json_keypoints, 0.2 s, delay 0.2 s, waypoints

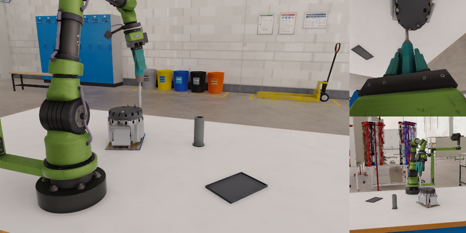R 411 -1 302, 12 -17 -98, 78 63 -2, 36. Camera -504 -452 383, 91 31 -26, 33 -94 1
{"arm": {"points": [396.7, 20.1, 419.2, 389.1, -18.3, 302.4, 432.5, 16.8, 301.3]}}

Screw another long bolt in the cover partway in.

{"arm": {"points": [402.5, 22.5, 420.2, 408.8, -4.7, 303.0, 424.6, 8.1, 302.7]}}
